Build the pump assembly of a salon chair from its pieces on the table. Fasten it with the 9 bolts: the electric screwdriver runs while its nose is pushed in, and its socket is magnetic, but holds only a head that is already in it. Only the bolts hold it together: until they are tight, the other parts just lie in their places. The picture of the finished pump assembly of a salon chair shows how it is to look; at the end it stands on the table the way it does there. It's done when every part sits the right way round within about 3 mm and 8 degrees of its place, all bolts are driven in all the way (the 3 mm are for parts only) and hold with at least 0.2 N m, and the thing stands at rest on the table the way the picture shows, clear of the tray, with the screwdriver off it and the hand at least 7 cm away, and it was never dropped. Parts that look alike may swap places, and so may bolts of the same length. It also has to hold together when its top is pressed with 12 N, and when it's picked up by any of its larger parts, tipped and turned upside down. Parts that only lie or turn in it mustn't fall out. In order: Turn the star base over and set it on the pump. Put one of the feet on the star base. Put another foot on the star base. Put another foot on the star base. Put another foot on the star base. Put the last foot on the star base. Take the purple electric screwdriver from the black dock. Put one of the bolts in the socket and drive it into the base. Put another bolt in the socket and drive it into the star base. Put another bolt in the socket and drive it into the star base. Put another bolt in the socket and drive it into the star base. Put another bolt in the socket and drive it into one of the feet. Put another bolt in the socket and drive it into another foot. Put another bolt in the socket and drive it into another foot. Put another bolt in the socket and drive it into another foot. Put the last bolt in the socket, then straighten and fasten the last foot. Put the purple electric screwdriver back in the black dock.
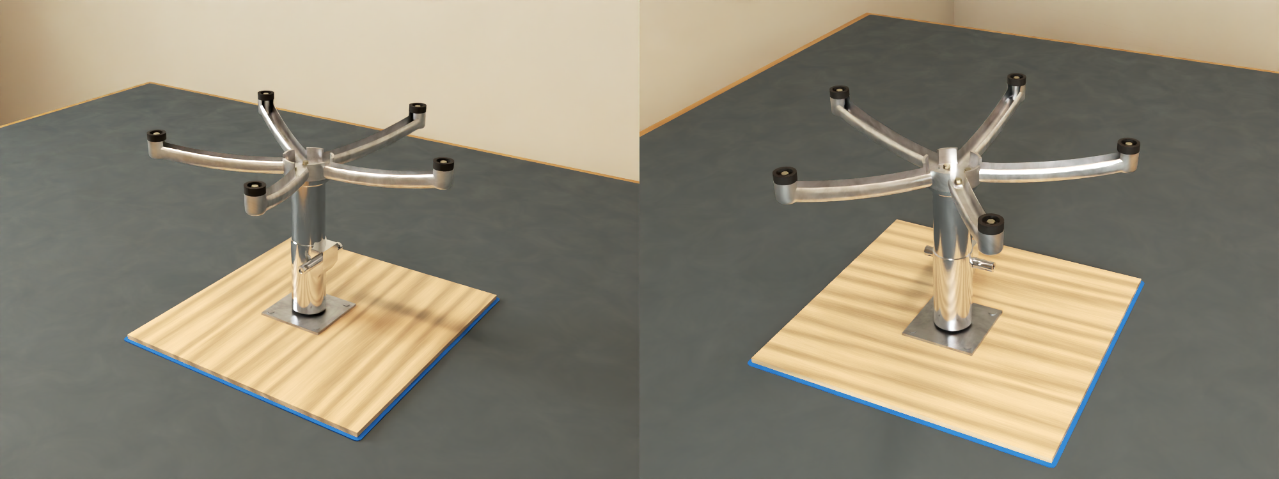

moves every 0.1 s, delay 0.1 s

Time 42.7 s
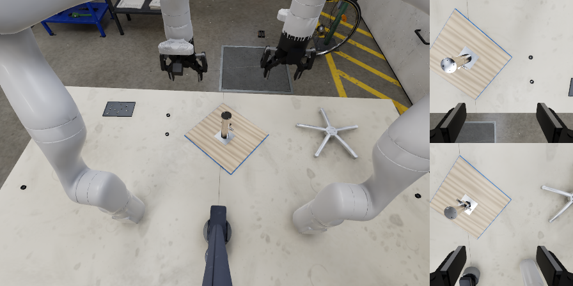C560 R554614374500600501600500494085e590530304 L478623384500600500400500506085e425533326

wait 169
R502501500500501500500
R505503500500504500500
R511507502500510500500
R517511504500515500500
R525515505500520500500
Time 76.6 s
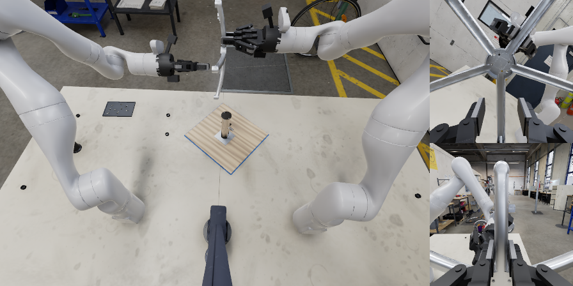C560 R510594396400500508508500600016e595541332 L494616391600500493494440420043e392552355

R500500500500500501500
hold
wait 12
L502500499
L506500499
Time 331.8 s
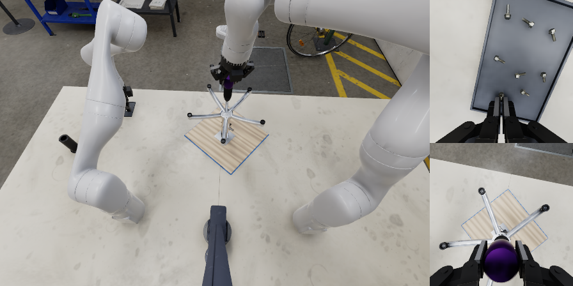C560 R513622381494594534599501514037e577530305 L393699417500600500476499597002e443574377

hold
hold
hold
hold
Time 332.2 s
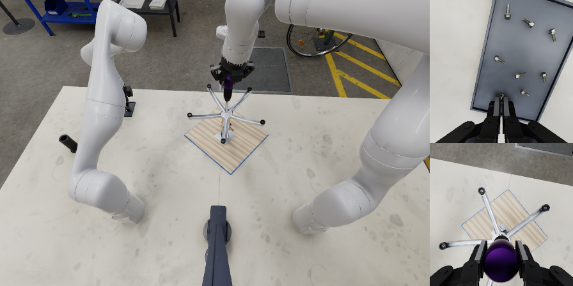C560 R513622381494594534599501514037e577530305 L393699417500600500476499597002e443574377

hold
hold
hold
hold
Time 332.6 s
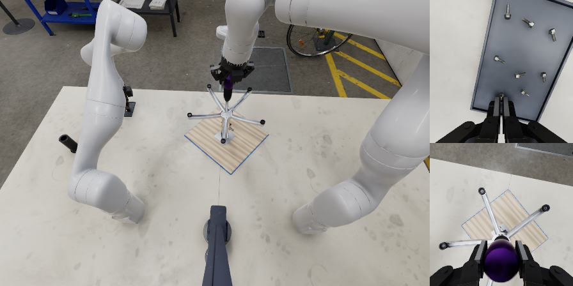C560 R513622381494594534599501515037e578530305 L393699417500600500476499597002e443574377

hold
hold
hold
hold
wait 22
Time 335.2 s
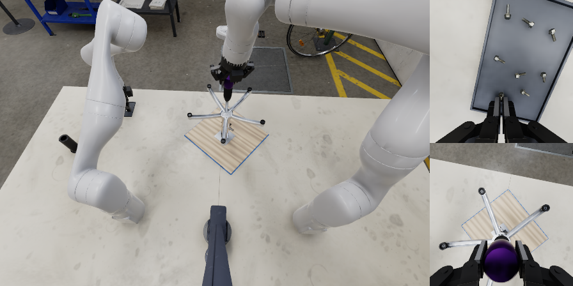C560 R513622381494594534599501515037e577530305 L393699417500600500476499597002e443574377

hold
hold
hold
hold
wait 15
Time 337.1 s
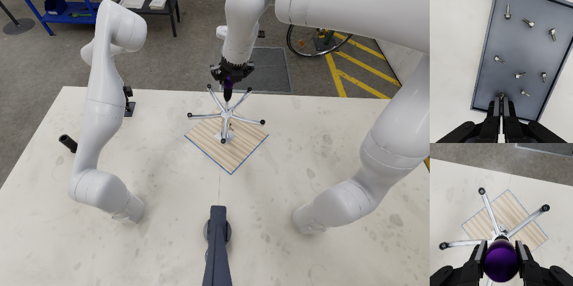C560 R513622381494594534599501514037e577530305 L393699417500600500476499597002e443574377

hold
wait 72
L500501500
R500504500 L501498499499501499500
R501501500 L503494498499505498500
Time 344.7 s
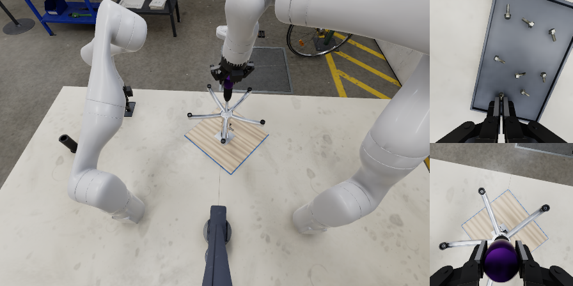C560 R513622381494594534599501514037e577530305 L393699417500600500476500597002e443574377

R501497499 L506489498500510496500
R499491499 L510486497500516494500
R496484500 L513486494500522492500
R486476501499499499500 L515487492501526490500e471481489
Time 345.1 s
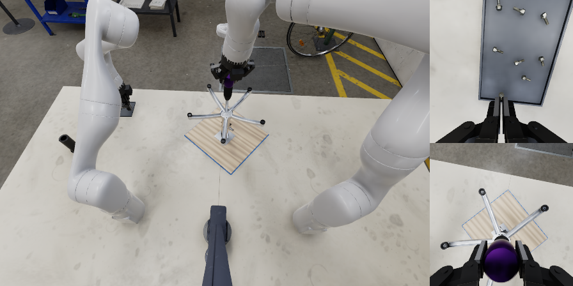C560 R513620381494594534599501514037e578530304 L397695415506600499495502600002e439570375

R477476502499498500500 L515488491501528488500e458478486
R466479503500496500500 L517487492502528488500e450478484
R458480505501494500500 L517486493504528488500e449481482
R451484505500493500500 L516486493505528487500e449486483
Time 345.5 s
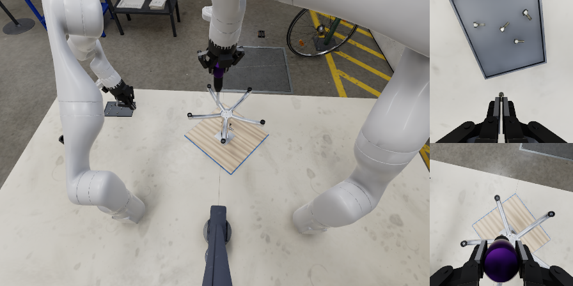C560 R502610382493594533598501519037e574532309 L403689411522597495536497593002e423561370

R450488506500493500500 L516487492506528487500e449491484
R449492505501492500500 L517487492507528487500e449495483
R448494504501492500500 L517488492508527486500e449500484
R452496504501493501500 L516487492509526486500e450504485
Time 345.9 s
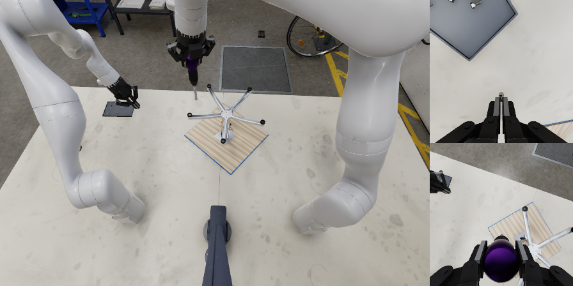C560 R480606384490594532595500530037e559539321 L410684408537593491569479570002e402556363

R460499504500495501500 L516488493510525486500e453507486
R470501504501496501500 L516488493511524486500
R480502502 L515489492511523486500
R488501502 L515488493512522486500
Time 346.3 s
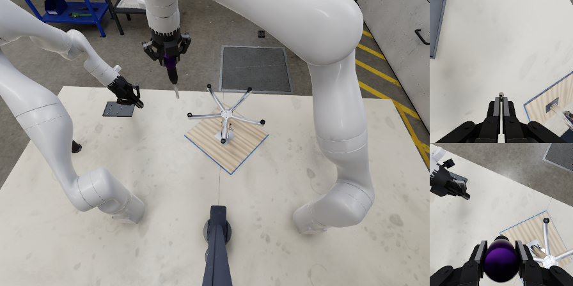C560 R464606386487594532593500537037e545547327 L416679405551585489582456535002e383558357

L516489492513522486500
R499499500 L516488493514522485500
L516488492515521485500
L515488492516520485500
